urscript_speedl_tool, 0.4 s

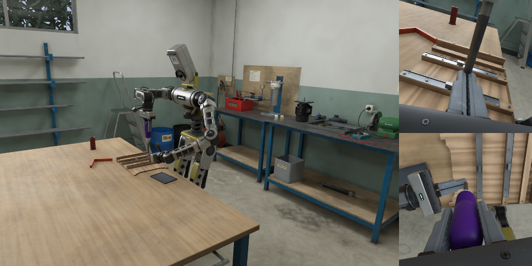R -322 438 1765, -1 100 -1, -72 0 70, 33. L -313 611 1760, -69 18 70, 71 0 71, 1. Base. Camera 708, 1 25 97, 100 -3 0

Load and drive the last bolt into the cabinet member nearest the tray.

speedl(in_tool([-0.001, -0.001, -0.020, 0.00, 0.00, 0.00]), a=5) # right
rq_move(200) # right
speedl(in_tool([0.000, 0.000, 0.000, 0.00, 0.00, 0.00]), a=5) # left
rq_move(255) # left
set_base([0.000, 0.000, 0.000])
